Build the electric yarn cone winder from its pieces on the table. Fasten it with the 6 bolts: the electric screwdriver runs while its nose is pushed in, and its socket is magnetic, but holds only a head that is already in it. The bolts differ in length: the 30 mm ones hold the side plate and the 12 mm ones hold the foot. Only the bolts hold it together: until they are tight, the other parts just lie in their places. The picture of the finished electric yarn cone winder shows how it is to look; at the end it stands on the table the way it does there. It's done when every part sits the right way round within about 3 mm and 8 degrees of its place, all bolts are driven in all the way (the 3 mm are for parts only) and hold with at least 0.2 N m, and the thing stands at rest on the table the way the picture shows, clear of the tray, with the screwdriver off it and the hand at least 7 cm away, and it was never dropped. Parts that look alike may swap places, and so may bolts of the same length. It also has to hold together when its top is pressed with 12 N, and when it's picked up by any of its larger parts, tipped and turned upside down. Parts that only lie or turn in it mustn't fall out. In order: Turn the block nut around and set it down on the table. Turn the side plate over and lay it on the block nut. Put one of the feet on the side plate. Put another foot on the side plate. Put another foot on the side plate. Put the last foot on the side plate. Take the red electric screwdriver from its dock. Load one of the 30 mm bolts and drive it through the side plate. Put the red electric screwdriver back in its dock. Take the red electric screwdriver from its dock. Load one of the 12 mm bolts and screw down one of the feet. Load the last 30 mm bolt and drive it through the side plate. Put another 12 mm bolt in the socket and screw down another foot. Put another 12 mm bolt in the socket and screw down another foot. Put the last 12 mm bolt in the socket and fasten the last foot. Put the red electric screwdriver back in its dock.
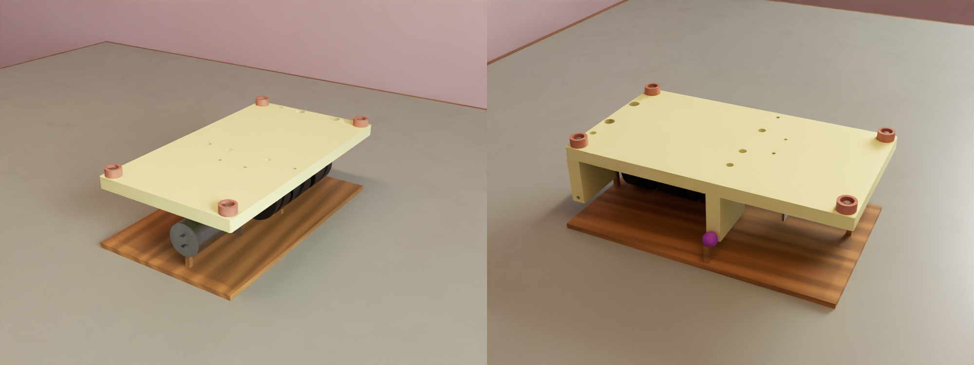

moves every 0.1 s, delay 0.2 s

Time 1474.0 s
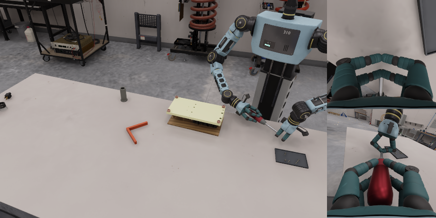C536 R634718525567519429433476430008t519486629i519511628m481510628r481488628e588674633 L661729496493598521426509433000t519506609i519494609m481496608r481504608e733641494

Ri501489495m501491496r501512495 L499499501495499505500
Ri501489495m501491496r501512494 L500499501492498508500
Ri501489495m501491496r501512494 L500499501491497510500
Ri501489495m501491496r501513494 L500498501491497510500
Ri501489495m501491496r501512494 L499498502492497510500
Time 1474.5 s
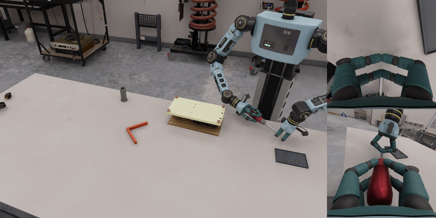C536 R634718525567519429433476430008t519486629i519511628m481510628r481488628e588674633 L661729496489598516426503432000t519506609i519494609m481496608r481504608e736640495

Ri501489495m501491496r501512494 L499499502494498507500
Ri501489495m501491496r501512494 L500500502
Ri501489495m501491496r501512494 L500500502500500501500
Ri501489495m501491496r501512495 L500500501502501497500e493498496
Ri501489495m501491496r501512495 L500500501505502494500
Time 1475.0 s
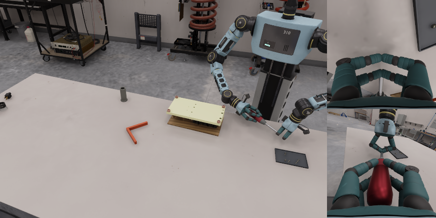C536 R634718525567519429433476430008t519486629i519511628m481510628r481488628e588674633 L661729496479597507429490430000t519506609i519494609m481496608r481505608e740639496

Ri501489495m501491496r501512495 L500499501506502493500
Ri501489495m501491496r501512494 L500499501505501494500t500497498
Ri501489495m501491496r501513494
Ri501489495m501491496r501513494
Ri501489495m501491496r501512495
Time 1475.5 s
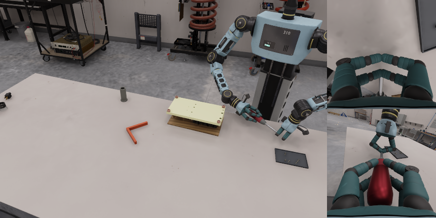C536 R634718525567519429433476430008t519486629i519511628m481510628r481488628e588675633 L661729496486598514427499431000t519506609i519494609m481496608r481505608e736639494

Ri501489495m501491496r501512495
Ri501489495m501491496r501512495
Ri501489495m501491496r501513494
Ri501489495m501491496r501513494
Ri501489495m501491496r501513494
Ri501489495m501491496r501513494
Ri501489495m501491496r501513494
Ri501489495m501491496r501513494
Ri501489495m501491496r501513494
Ri501489495m501491496r501513494
Ri501489495m501491496r501513494
Ri501489495m501491496r501513494
Ri501489495m501491496r501513494
Ri501489495m501491496r501513494
Ri501489495m501491496r501513494
Ri501489495m501491496r501513494
Ri501489495m501491496r501513494
Ri501489495m501491496r501513494
Ri501489495m501491496r501513494
Ri501489495m501491496r501512494
Ri501489495m501491496r501513494
Ri501489495m501491496r501512494 L501499501
Ri501489495m501491496r501512495 L501500500
Ri501489495m501491496r501512495
Ri501489495m501491496r501512494
Ri501489495m501491496r501513494 L501499501
Ri501489495m501491496r501513494
Ri501489495m501491496r501512494
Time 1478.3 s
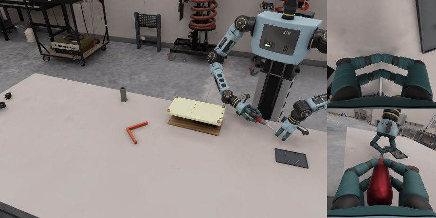C536 R634718525567519429433476430008t519486629i519511628m481510628r481488628e588675633 L661729496486598514427500431000t519506609i519494609m481496608r481505608e736639494

Ri501489495m501491496r501512495
Ri501489495m501491496r501512494
Ri501489495m501491496r501512494
Ri501489495m501491496r501512494
Ri501489495m501491496r501512495
Ri501489495m501491496r501512495
Ri501489495m501491496r501512495
Ri501489495m501491496r501513494
Ri501489495m501491496r501513494
Ri501489495m501491496r501513494
Ri501489495m501491496r501513494
Ri501489495m501491496r501513494
Ri501489495m501491496r501513494
Ri501489495m501491496r501513494
Ri501489495m501491496r501513494
Ri501489495m501491496r501513494
Ri501489495m501491496r501513494
Ri501489495m501491496r501513494
Ri501489495m501491496r501513494
Ri501489495m501491496r501513494
Ri501489495m501491496r501513494
Ri501489495m501491496r501513494
Ri501489495m501491496r501513494
Ri501489495m501491496r501513494
Ri501489495m501491496r501513494
Ri501489495m501491496r501513494
Ri501489495m501491496r501513494
Ri501489495m501491496r501513494
Ri501489495m501491496r501513494
Ri501489495m501491496r501513494
Ri501489495m501491496r501513494
Ri501489495m501491496r501513494
Ri501489495m501491496r501513494
Ri501489495m501491496r501513494
Ri501489495m501491496r501513494
Ri501489495m501491496r501513494
Ri501489495m501491496r501513494
Ri501489495m501491496r501513494
Ri501489495m501491496r501513494
Ri501489495m501491496r501513494
Ri501489495m501491496r501513494
Ri501489496m501491496r501513495
Ri501489496m501491496r501513495
Ri501489495m501491496r501512494
Ri501489495m501491496r501512495
Ri501489495m501491496r501512495
Ri501489495m501491496r501512495
Ri501489495m501491496r501512495
Ri501489495m501491496r501512495
Ri501489495m501491496r501512495
Ri501489495m501491496r501512494
Ri501489495m501491496r501512494
Ri501489495m501491496r501512494
Ri501489495m501491496r501512495
Ri501489495m501491496r501512495
Ri501489495m501491496r501512495
Ri501489495m501491496r501512495
Ri501489495m501491496r501512495
Ri501489495m501491496r501512495
Ri501489495m501491496r501512494
Ri501489495m501491496r501512494
Ri501489495m501491496r501512494
Ri501489495m501491496r501512495
Ri501489495m501491496r501512495
Ri501489495m501491496r501512495
Ri501489495m501491496r501512495
Ri501489495m501491496r501512495
Ri501489494m501491496r501512494
Ri501489494m501491496r501512494
Ri501489495m501491496r501512495
Ri501489495m501491496r501512495
Ri501489495m501491496r501512495
Ri501489495m501491496r501512495
Ri501489495m501491496r501512495
Ri501489495m501491496r501512494
Ri501489495m501491496r501512494
Ri501489495m501491496r501512494
Ri501489495m501491496r501512495
Ri501489495m501491496r501512495
Ri501489495m501491496r501512495
Ri501489495m501491496r501512495
Ri501489495m501491496r501512495
Ri501489495m501491496r501512494
Ri501489495m501491496r501512494
Ri501489495m501491496r501512494
Ri501489495m501491496r501512495
Ri501489495m501491496r501512495
Ri501489495m501491496r501512495
Ri501489495m501491496r501512495
Ri501489495m501491496r501512495
Ri501489495m501491496r501512494
Ri501489495m501491496r501512494
Ri501489495m501491496r501512494
Ri501489495m501491496r501512495
Ri501489495m501491496r501512495
Ri501489495m501491496r501512495
Ri501489495m501491496r501512495
Ri501489495m501491496r501512495
Ri501489495m501491496r501512494
Ri501489495m501491496r501512494
Ri501489495m501491496r501512494
Ri501489495m501491496r501512495
Ri501489495m501491496r501512495
Ri501489495m501491496r501512495
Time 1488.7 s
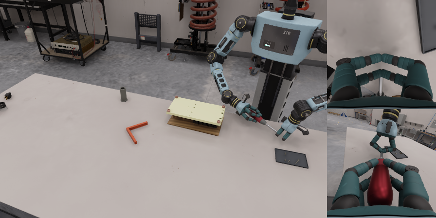C536 R634718525567519429433476430008t519486629i519511628m481510628r481488628e588675633 L661729496486598514427500431000t519506609i519494609m481496608r481505608e736639494

Ri501489495m501491496r501512495
Ri501489495m501491496r501512495
Ri501489495m501491496r501512494
Ri501489495m501491496r501512494
Ri501489495m501491496r501512494
Ri501489495m501491496r501512495
Ri501489495m501491496r501512495
Ri501489495m501491496r501512495
Ri501489495m501491496r501512495
Ri501489495m501491496r501512495
Ri501489495m501491496r501512494
Ri501489495m501491496r501512494
Ri501489495m501491496r501512494
Ri501489495m501491496r501512495
Ri501489495m501491496r501512495
Ri501489495m501491496r501512495
Ri501489495m501491496r501512495
Ri501489495m501491496r501512495
Ri501489495m501491496r501512494
Ri501489495m501491496r501512494
Ri501489495m501491496r501512494
Ri501489495m501491496r501512495
Ri501489495m501491496r501512495
Ri501489495m501491496r501512495
Ri501489495m501491496r501512495
Ri501489495m501491496r501512495
Ri501489495m501491496r501512494
Ri501489495m501491496r501512494
Ri501489495m501491496r501512494
Ri501489495m501491496r501512495
Ri501489495m501491496r501512495
Ri501489495m501491496r501512495
Ri501489495m501491496r501512495
Ri501489495m501491496r501512495
Rt500505498i501489495m501491496r501512495
Ri501489495m501491496r501512494
Ri501489495m501491496r501513494
Ri501489495m501491496r501513494
Ri501489495m501491496r501513494
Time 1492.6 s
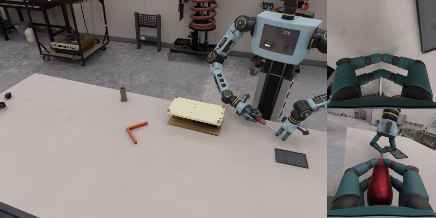C536 R634718525567519429433476430008t519486629i519511628m481510628r481488628e588675633 L661729496486598514427500431000t519506609i519494609m481496608r481505608e736639494

Ri501489495m501491496r501513494
Ri501489495m501491496r501513494
Ri501489495m501491496r501513494
Ri501489495m501491496r501513494
Ri501489495m501491496r501513494
Ri501489495m501491496r501513494 Lt500499499i500502498m500500499r500499499
Ri501489495m501491496r501513494 L499499502t500502499i500499499m500497500r500503500
Ri501489495m501491496r501513494 Lt500504500i500496500m500494501r500505501
Ri501489494m501491496r501513494 Lm500494501r500506501
Ri501489494m501491496r501513494 Lr500504501
Ri501489495m501491496r501513494
Ri501489495m501491496r501513494 L501500501
Ri501489495m501491496r501513494
Rt499505498i501489495m501491496r501513494
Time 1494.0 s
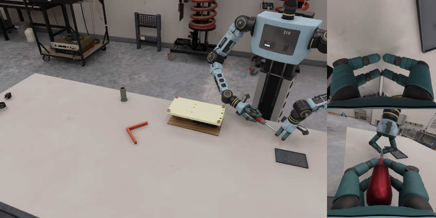C536 R634718525567519429433476430008t519486629i519511628m481510628r481488628e588675634 L661729496486598514427500431003t519510609i519490609m481490609r481510609e736639494

Ri501489495m501491496r501513494 L501499501
R500499502i501489495m501491496r501513494 L501496500
R499498504i501489495m501491496r501513494 L502492499
R493490510i501489495m501491496r501512494 L504485496501496500500
R486479516501500500500i501489495m501491496r501512494 L505479492501489499500
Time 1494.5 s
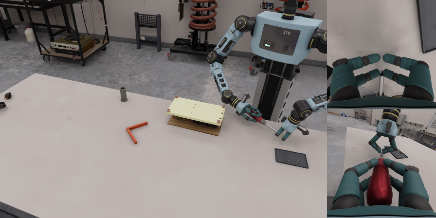C536 R634718526567519429433476430008t519486629i519511628m481510628r481488628e588675634 L661729496486598514427500431004t519510609i519490609m481489609r481510609e736638494

R477466519508500503500i501489495m501491496r501513494e459466516 L505480490502479498500
R470456519516501506500i501489495m501491496r501512494 L503485488502471496500
R465451518524502510500i501489495m501491496r501512494 L502491488503466496500
R463450516530505511500i501489495m501491496r501512494e435409490 L501494488503463495500
R460451514533507513500i501489495m501491496r501512494 L501496488503462496500
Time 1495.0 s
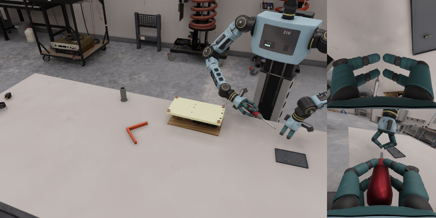C536 R627707531566529431433481428008t519486629i519511628m481510628r481488628e572660638 L663722493486598513445503417004t519510609i519490609m481489609r481510609e740635495

R458452512535509514500i501489495m501491496r501512495 L501497488503462496500
R458453511535511516500i501489495m501491496r501512495 L501498489503461496500
R458453510535512518500i501489495m501491496r501512495 L501499489504461496500
R458453509534514519500i501489495m501491496r501512494 L500499489504461496500
R459452510534514520500i501489495m501491496r501512494 L501500490503461496500
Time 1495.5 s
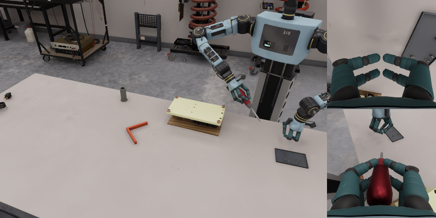C536 R612690537552568448429501430008t519486629i519511628m481510628r481488628e557629633 L663721487486598510495509401004t519510609i519490609m481489609r481510609e740636495

R459451510533515521500i501489495m501491496r501513494 L501500490503461496500
R459451510532515522500i501489495m501491496r501512494e503456465 L501499490503461496500
R462457509529514522500i501489495m501491496r501512494 L501499489503461497500e497499499
R466466508527513521500i501489495m501491496r501512494 L501499489503461497500
R476481506520510516500i501489495m501491496r501512494 L500499489503460498500
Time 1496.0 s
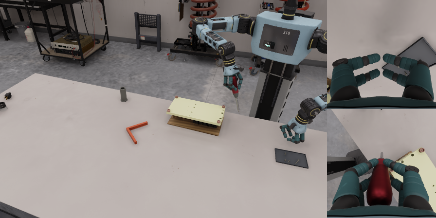C536 R595673541522595478415508447008t519486629i519511628m481510628r481488628e557613623 L663721483487599507547513413004t519510609i519490609m481489609r481510609e740637495

R486495504i501489495m501491496r501512494 L500500490503460498500
R494502502505503505500i501489495m501491496r501512494 L501500489503460499500
Ri501489495m501491496r501512494 L501499490503461499500
Ri501489495m501491496r501512494 L501500490503461499500
R501499501500500501500i501489495m501491496r501512494 L501500489503461499500
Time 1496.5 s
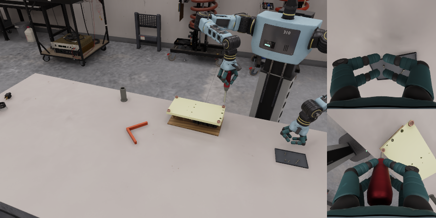C536 R587668543505600498409503458008t519486629i519511628m481510628r481488628e558607616 L663721478486599504586514451004t519510609i519490609m481489609r481510609e739637495

Ri501489495m501491496r501512494 L501500489503461499500
Ri501489495m501491496r501512494 L501500489503461499500
Ri501489495m501491496r501512494 L501499489503460500500e497500498
Ri501489495m501491496r501512494 L501499489503460500500
Ri501489495m501491495r501512494 L501498488503460501500
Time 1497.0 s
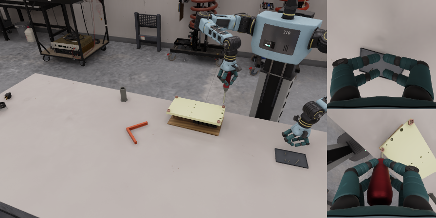C536 R587668543503600498409502458008t519486629i519511628m481510628r481488628e558607615 L664721474486599501599513503004t519510609i519490609m481489609r481510609e739638495

Ri501489495m501491495r501512494 L501498489503461501500
Ri501489495m501491496r501512494 L501499489503461501500
Ri501489495m501491496r501512494 L501499489503461501500
Ri501489495m501491496r501512494 L501499489503461501500
Ri501489495m501491496r501512494 L501499489503461502500
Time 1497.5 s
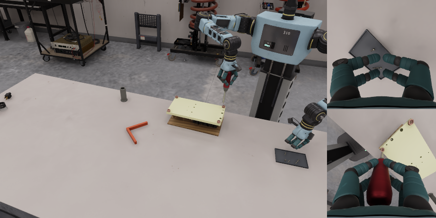C536 R587668543503600498409502458008t519486629i519511628m481510627r481488628e558607615 L664721469486599498582513555004t519510609i519490609m481489609r481510609e738638495

Ri501489495m501491496r501512494 L501500489503460502500
Ri501489495m501491496r501512494 L501500489503460503500
Ri501489495m501491496r501512494 L501500489504460503500
Ri501489495m501491496r501512494 L501500489504461503500
Ri501489495m501491496r501512494 L501501490504461503500e496501499
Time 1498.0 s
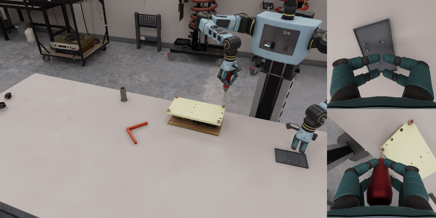C536 R587668543503600498409502458008t519486629i519511628m481510627r481489628e558607615 L664721464485599495541511591004t519510609i519490609m481489609r481510609e738639495

Ri501489495m501491496r501512494 L500500490503461504500
Ri501489495m501491496r501512494 L501500489503461504500
Ri501489495m501491496r501512494 L501501489503461504500
Ri501489495m501491496r501512494 L501502490503461503500
Ri501489495m501491496r501512494 L501504490503461503500
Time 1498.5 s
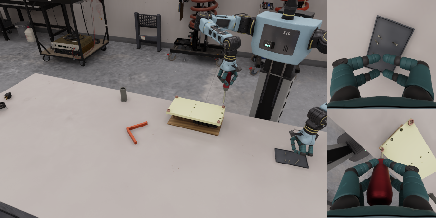C536 R587668543503600498409502458008t519486629i519511628m481510627r481489628e558607615 L664722459484598492488506599004t519510609i519490609m481489609r481510609e737640495

Ri501489495m501491496r501512494 L500509491503464503500
Ri501489495m501491496r501512494 L500514491502468503500
Ri501489495m501491496r501512494 L500517495502478502500
Ri501489495m501491496r501512494 L501516497
Ri501489495m501491496r501512494 L501512500500495501500
